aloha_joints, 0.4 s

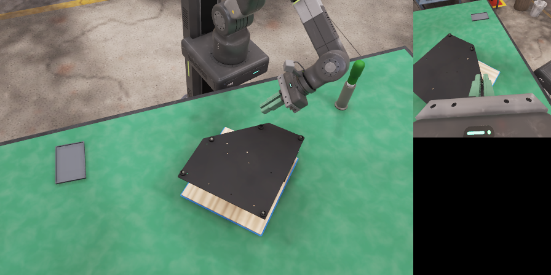R joints -2 35 89 -38 84 -49, 488 -177 214, -33 -63 -70, -90 44 3, 6. Torso joints 380. Camera 996 -699 1057, -49 31 -81, 53 85 0
[-0.027, 0.612, 1.552, -0.666, 1.464, -0.859, 0.06, 0.380]

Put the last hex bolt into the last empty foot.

[-0.113, 0.694, 1.568, -0.700, 1.409, -0.746, 0.05, 0.380]
